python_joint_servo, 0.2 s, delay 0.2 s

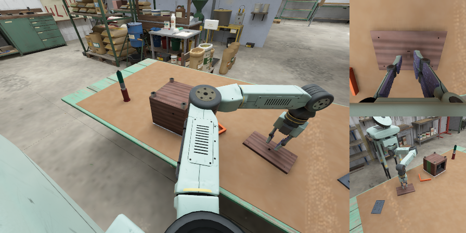R joints -28 100 90 88 80 90 -41, 765 -157 62, 0 0 -100, -33 -94 0, 28. Torso joints 580. Base. Head 31 43. Camera 227 43 555, 63 38 -68, 52 -86 0
arm.servo_j([-0.496, 1.746, 1.573, 1.543, 1.394, 1.571, -0.713])
arm.gripper.move(0.028)
torso.move(0.580)
base.move(0.000, 0.000, 0.000)
head.move(0.545, 0.749)

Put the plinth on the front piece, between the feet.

arm.servo_j([-0.493, 1.733, 1.587, 1.546, 1.407, 1.557, -0.716])
arm.gripper.move(0.019)
